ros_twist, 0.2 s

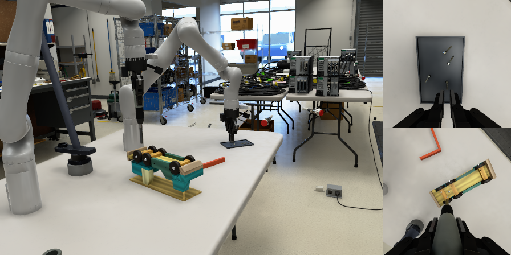R 318 -6 323, -1 -1 -100, 66 -75 0, 35. L 503 532 51, -1 -1 -100, 64 -77 0, 10. Camera 990 -1062 509, -39 89 -24, 92 39 -4

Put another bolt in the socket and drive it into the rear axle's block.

right_twist: {linear: {x: 0.000, y: 0.000, z: 0.000}, angular: {x: 0.00, y: 0.00, z: 0.00}}
right_gripper: {position: 0.025}
left_twist: {linear: {x: 0.002, y: 0.000, z: -0.068}, angular: {x: 0.00, y: 0.00, z: 0.02}}
left_gripper: {position: 0.010}
